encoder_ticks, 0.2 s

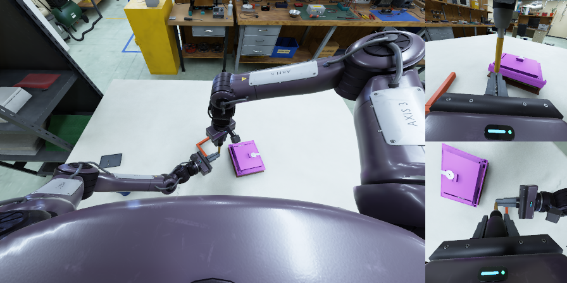R joints 99 16 -113 99 -68 4 137, 438 -31 210, 1 0 -100, -59 81 0, 34. L joints 37 36 -109 85 38 8 -129, 429 -23 79, 56 -80 -21, -82 -57 0, 2. Torso joints 823. Base. Head 0 60. Camera 123 1 757, 50 0 -87, 0 -100 0
3169,2230,758,3178,1279,2095,3602,34,2469,2456,810,3010,2479,2136,577,2,823,0,0,2048,2048,2731

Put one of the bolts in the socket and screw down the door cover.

3188,2223,738,3181,1299,2111,3517,0,2471,2460,809,3017,2480,2136,575,0,821,0,0,2048,2048,2732
